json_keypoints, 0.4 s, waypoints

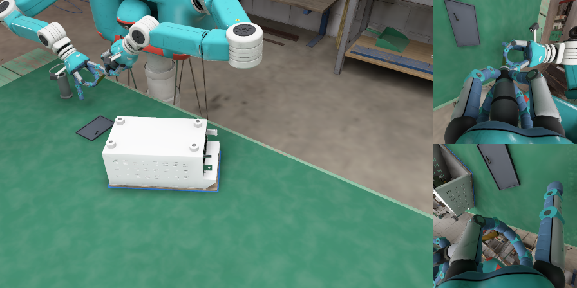R 320 -35 104, 0 71 -71, -96 -20 -20, 0, tips 0 -5 110, 85 0 118, 0 6 110, -76 0 122. L 318 59 207, 0 -71 -71, 67 -52 53, 22, tips 0 17 122, 18 0 122, 0 -18 122, -17 0 122. Base. Camera 1129 886 848, -66 -36 -66, -48 87 0
{"right": {"points": [319.6, -120.1, 188.8, 329.3, -33.4, 105.9, 310.2, -37.4, 101.9], "thumb": [0.0, -4.7, 110.3], "index": [84.7, 0.0, 117.8], "middle": [0.0, 6.2, 110.5], "ring": [-75.9, 0.0, 121.8]}, "left": {"points": [317.2, 143.6, 292.0, 331.9, 47.8, 218.2, 303.7, 69.7, 196.1], "thumb": [0.0, 17.0, 122.4], "index": [18.4, 0.0, 122.4], "middle": [0.0, -18.4, 121.7], "ring": [-17.1, 0.0, 121.9]}, "base": [0.0, 0.0, 0.000]}

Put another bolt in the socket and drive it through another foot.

{"right": {"points": [319.4, -120.2, 188.9, 329.2, -33.5, 106.0, 310.0, -37.4, 102.0], "thumb": [0.0, -0.4, 107.2], "index": [84.0, 0.0, 118.0], "middle": [0.0, -1.0, 105.2], "ring": [-75.5, 0.0, 122.0]}, "left": {"points": [316.6, 143.2, 290.7, 326.4, 51.0, 213.2, 308.0, 65.4, 198.7], "thumb": [0.0, -9.0, 105.3], "index": [-18.6, 1.0, 94.3], "middle": [2.0, 17.6, 92.8], "ring": [17.8, 1.0, 95.9]}, "base": [0.1, 0.0, 0.000]}
